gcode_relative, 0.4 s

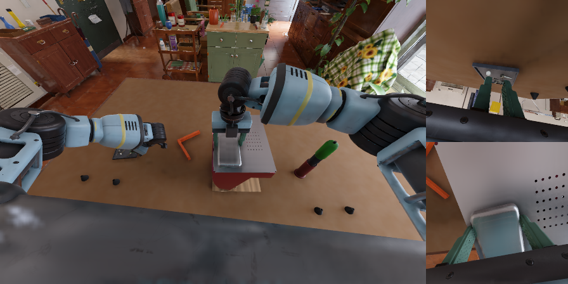R 464 -13 208, 0 -1 -100, 10 -99 1, 76. L 508 433 34, 1 76 -65, -100 1 0, 19. Base. Camera 158 8 604, 60 6 -79, 11 -99 0

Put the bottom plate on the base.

T1 G91 G1 X7.6 Y0.9 Z-5.2 A0.3 B0.2 C-0.5 S66.1
